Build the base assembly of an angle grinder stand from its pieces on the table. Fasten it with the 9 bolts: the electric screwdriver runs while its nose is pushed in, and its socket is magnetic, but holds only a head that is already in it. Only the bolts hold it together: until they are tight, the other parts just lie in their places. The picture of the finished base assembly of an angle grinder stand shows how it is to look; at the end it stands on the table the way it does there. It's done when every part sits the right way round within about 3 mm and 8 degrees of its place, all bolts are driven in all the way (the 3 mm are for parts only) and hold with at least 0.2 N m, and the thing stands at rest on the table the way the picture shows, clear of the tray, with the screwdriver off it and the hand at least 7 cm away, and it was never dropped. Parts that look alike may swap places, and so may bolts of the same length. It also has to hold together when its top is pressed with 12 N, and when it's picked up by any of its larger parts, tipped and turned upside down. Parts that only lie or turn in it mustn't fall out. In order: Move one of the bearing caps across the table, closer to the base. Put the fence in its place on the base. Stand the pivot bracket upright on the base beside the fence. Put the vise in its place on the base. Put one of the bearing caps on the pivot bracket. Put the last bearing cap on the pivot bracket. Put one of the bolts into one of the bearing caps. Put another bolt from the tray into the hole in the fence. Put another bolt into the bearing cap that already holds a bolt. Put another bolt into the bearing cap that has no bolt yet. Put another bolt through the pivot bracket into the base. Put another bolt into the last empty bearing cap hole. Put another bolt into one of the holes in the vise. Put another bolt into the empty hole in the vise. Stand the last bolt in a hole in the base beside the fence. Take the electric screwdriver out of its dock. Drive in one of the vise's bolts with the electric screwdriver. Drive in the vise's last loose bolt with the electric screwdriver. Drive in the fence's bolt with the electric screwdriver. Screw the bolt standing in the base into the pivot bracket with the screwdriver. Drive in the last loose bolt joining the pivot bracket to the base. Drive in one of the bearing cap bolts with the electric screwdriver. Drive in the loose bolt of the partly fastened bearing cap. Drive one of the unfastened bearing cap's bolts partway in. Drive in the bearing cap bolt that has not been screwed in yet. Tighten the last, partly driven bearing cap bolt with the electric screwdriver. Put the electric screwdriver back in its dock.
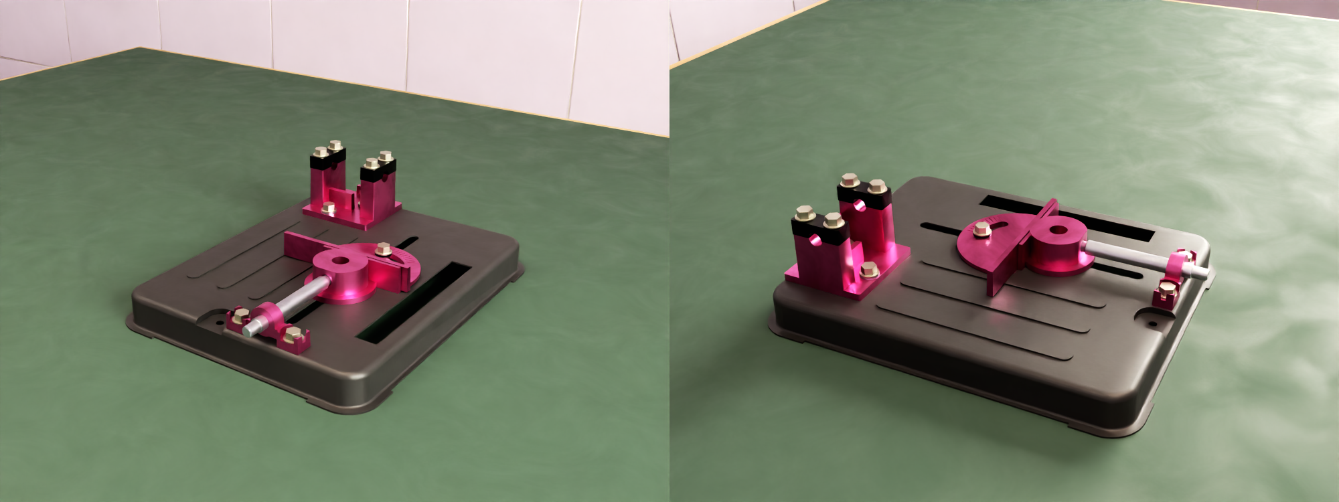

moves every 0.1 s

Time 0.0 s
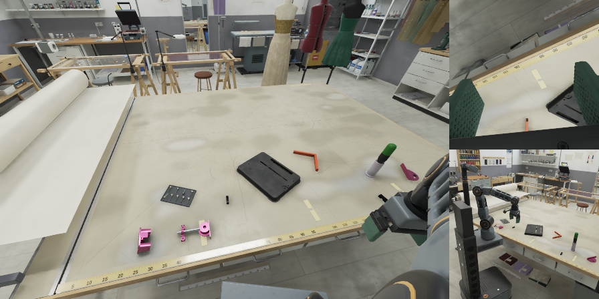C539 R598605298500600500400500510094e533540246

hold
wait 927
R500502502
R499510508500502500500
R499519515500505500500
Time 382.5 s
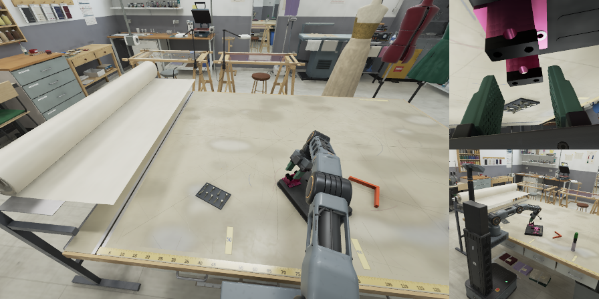C539 R583662398461591485536499407048e572602328

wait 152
R500493500500500500471
R500481500
R490473499501498498500
R473472498503495496500
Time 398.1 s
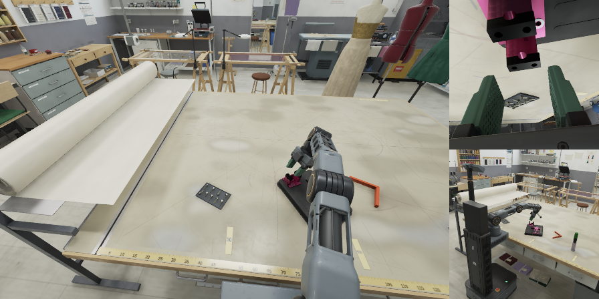C539 R582656398462591485536500407047e571597327

R457478497504493495500
R449486497505491494500
R447493497505490494500
R446496497505490493500
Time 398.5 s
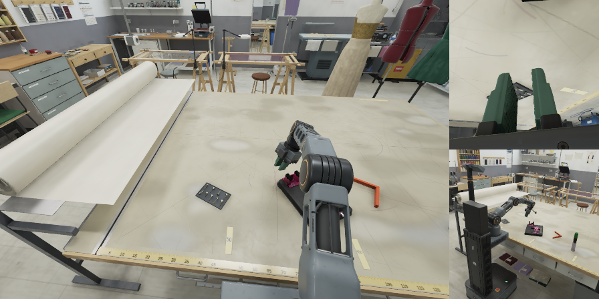C539 R565650397470594487546502411019e559580323

R446498497505490493500
R445500497506490494500
R445503498506491494500
R446505499505491493500
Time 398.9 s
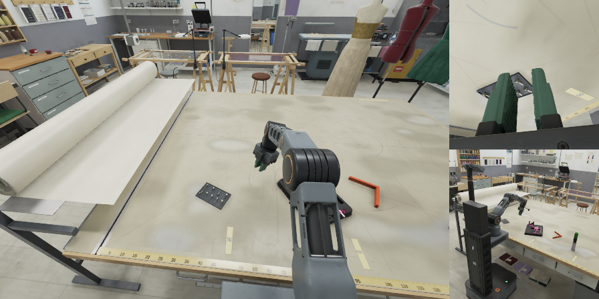C539 R539649396482598492560504420019e546572320

R446507498505490493500
R447508498505490494500
R447510497505491494500
R446514497505491494500
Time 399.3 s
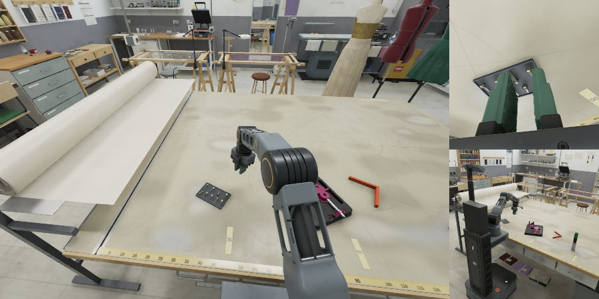C539 R516653395493600497571503429019e534572319

R447517497506491494500
R448520499506490494500
R456526500504492495500
R466535500503494496500
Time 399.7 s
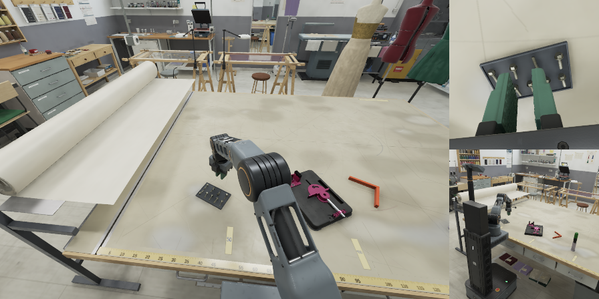C539 R495661394502600504580501439019e522578320

R478538499502496498500
R490534500
R498523500501500500500
R500511500
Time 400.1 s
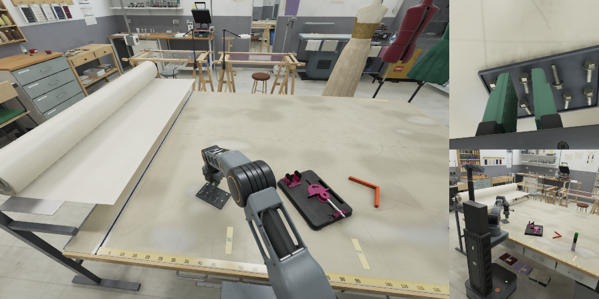C539 R489675394504600506582500442019e517586322

hold
hold
hold
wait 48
R501506500500501500500
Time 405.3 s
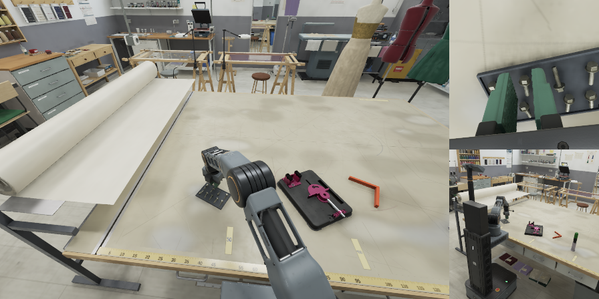C539 R489676394504600506581500442019e517586322

R501515501499502501500
R500518501499502501500
R500515501
R499508500
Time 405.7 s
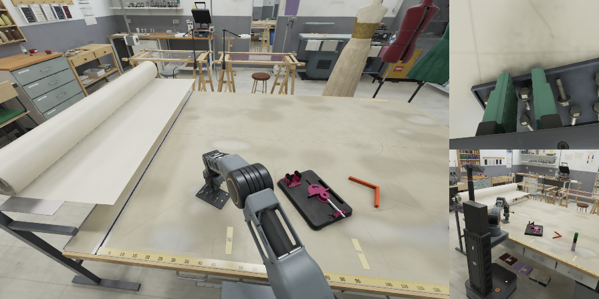C539 R490681394503600505580500440019e516590324

R500503500
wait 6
R500501500500500500489
hold
hold
hold
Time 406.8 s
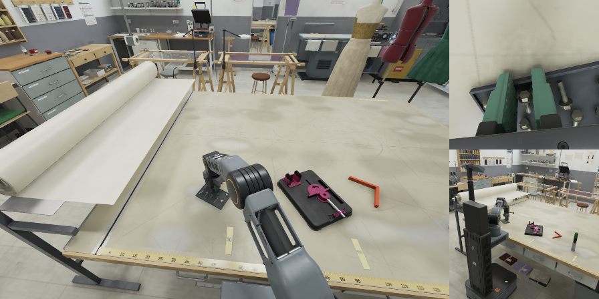C539 R489683395503600505580501440014e516591324

hold
hold
hold
R500501500500500500494
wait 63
R500498500
R500492500
R505485500501501498500
